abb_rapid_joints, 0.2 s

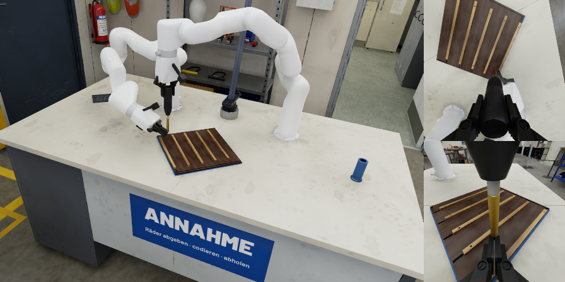R joints 88 -75 -111 147 -18 32 -96, 414 -190 63, -1 91 -42, 100 0 0, 2. L joints 59 28 -7 73 3 80 118, 412 -165 267, 0 1 -100, 91 -43 -1, 35. Camera 1533 415 805, -81 -26 -52, -35 93 7
T_ROB_R: MoveAbsJ [88.4,-74.8,-111.3,147.4,-18.2,31.9,-96.3], vmax, fine, tool0;
T_ROB_R: g_MoveTo 1.8;
T_ROB_L: MoveAbsJ [59.3,28.1,-6.7,72.8,3.1,80.0,117.7], vmax, fine, tool0;
T_ROB_L: g_MoveTo 34.6;

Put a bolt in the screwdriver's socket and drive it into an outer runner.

T_ROB_R: MoveAbsJ [87.8,-74.7,-110.9,147.3,-18.0,32.7,-96.3], vmax, fine, tool0;
T_ROB_R: g_MoveTo 4.8;
T_ROB_L: MoveAbsJ [59.2,28.2,-6.6,72.5,3.2,80.3,117.6], vmax, fine, tool0;
T_ROB_L: g_MoveTo 0.0;
